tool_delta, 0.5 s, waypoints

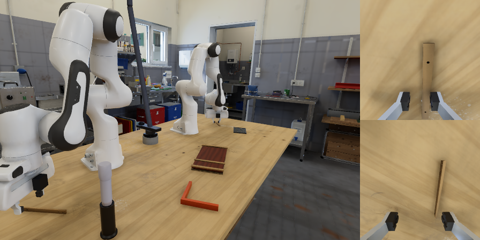R -437 390 551, 0 100 0, 6 0 100, 68. L 333 443 1807, 0 100 0, 100 0 9, 31. Camera 464, 1 23 97, 100 -2 0

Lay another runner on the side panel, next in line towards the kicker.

R500500500 L500510505500500500503
